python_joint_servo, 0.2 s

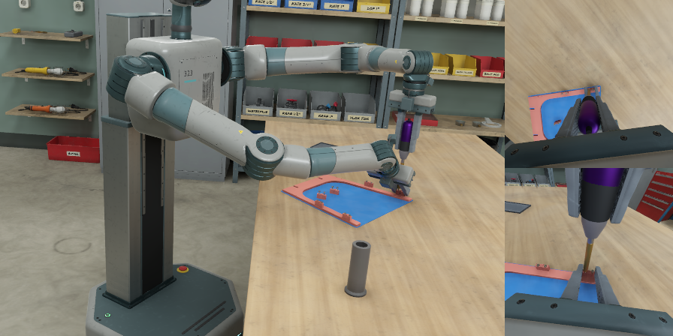R joints 67 -8 -67 49 -89 52 -47, 710 301 27, 5 79 -61, 100 -6 0, 28. L joints 97 40 -89 80 -86 96 -53, 702 303 167, 0 1 -100, 100 -6 0, 34. Torso joints 592. Base. Camera 1167 -1331 632, -50 80 -33, 84 54 6
right.servo_j([1.162, -0.140, -1.171, 0.848, -1.555, 0.903, -0.828])
right.gripper.move(0.028)
left.servo_j([1.695, 0.695, -1.560, 1.389, -1.508, 1.683, -0.933])
left.gripper.move(0.034)
torso.move(0.592)
base.move(0.000, 0.000, 0.000)

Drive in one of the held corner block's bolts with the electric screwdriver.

right.servo_j([1.162, -0.142, -1.172, 0.844, -1.556, 0.904, -0.829])
right.gripper.move(0.000)
left.servo_j([1.690, 0.695, -1.561, 1.388, -1.511, 1.677, -0.934])
left.gripper.move(0.000)
